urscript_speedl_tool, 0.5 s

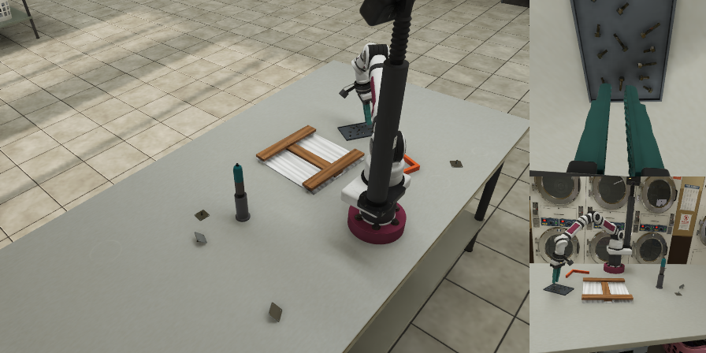R 362 925 1486, 20 98 2, -12 1 99, 13. Camera 975, -3 62 78, 100 5 0

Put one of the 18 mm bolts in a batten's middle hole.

speedl(in_tool([0.004, 0.008, 0.058, -0.01, -0.02, -0.02]), a=5)
rq_move(213)
